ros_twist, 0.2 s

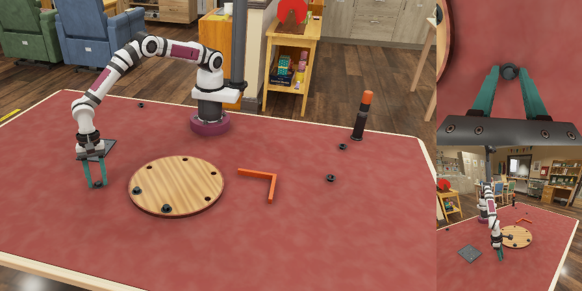R 485 -236 16, 15 9 -98, 53 -85 0, 34. Camera 1225 368 724, -81 -22 -54, -27 96 1

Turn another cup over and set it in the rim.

twist: {linear: {x: 0.000, y: 0.000, z: 0.002}, angular: {x: 0.00, y: 0.00, z: 0.00}}
gripper: {position: 0.028}
